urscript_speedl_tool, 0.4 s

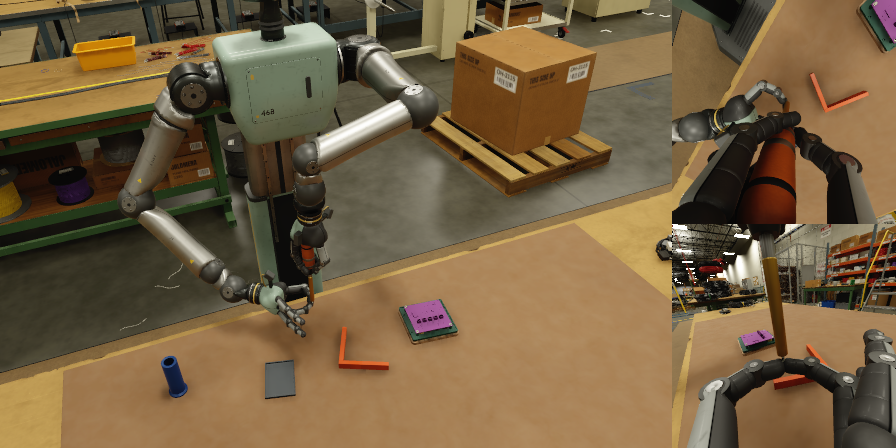R -114 1066 1094, 96 3 -26, -26 1 -97, 0, tips 0 -8 128, 23 91 138, 0 6 131, -23 91 138. L -112 931 1097, -7 100 2, 80 7 -60, 22, tips 0 18 145, 23 8 141, 0 -22 147, -23 7 142. Base. Camera 1190, -3 59 81, 100 5 0

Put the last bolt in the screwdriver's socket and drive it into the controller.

speedl(in_tool([0.000, 0.000, 0.000, 0.00, 0.00, 0.00]), a=5) # right
rq_move(255) # right
set_thumb([0.000, 0.000, 0.003]) # right
set_index([0.000, 0.002, -0.002]) # right
set_middle([0.000, -0.002, -0.002]) # right
set_ring([0.000, 0.002, -0.003]) # right
speedl(in_tool([-0.013, -0.004, -0.023, 0.01, 0.05, 0.56]), a=5) # left
rq_move(241) # left
set_thumb([0.000, 0.000, 0.000]) # left
set_index([0.000, 0.000, 0.000]) # left
set_middle([0.000, 0.000, 0.000]) # left
set_ring([0.000, 0.000, -0.003]) # left
set_base([0.000, 0.000, 0.000])
